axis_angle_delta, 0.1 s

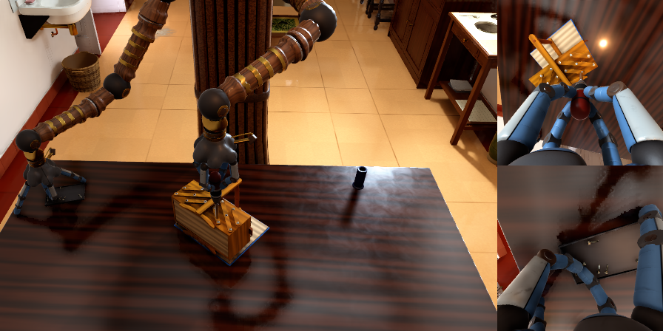R 540 -711 767, 0 0 -100, 75 66 0, 0, tips 0 -7 162, 134 0 167, 0 7 162, -133 0 168. L 802 -30 1107, -3 -2 -100, 47 88 -3, 28, tips 0 23 177, 22 0 177, 1 -24 178, -23 0 178. Base. Camera 1720 48 1982, -75 2 -66, 1 100 2

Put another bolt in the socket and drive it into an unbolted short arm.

right position: 0.3 0.9 1.7; rotation: 0.83 0.01 -0.56 1.4; thumb: 0.0 1.7 -1.5; index: -0.7 0.0 0.4; middle: 0.0 -2.4 -2.4; ring: 0.8 0.0 0.5
left position: -1.3 -1.5 1.3; rotation: -0.53 -0.13 0.84 5.8; gripper: 1.3; thumb: 0.1 -2.9 -1.9; index: -3.6 0.1 -2.4; middle: -0.1 4.1 -2.9; ring: 3.8 0.1 -2.6
base: 0.0 0.0 0.0
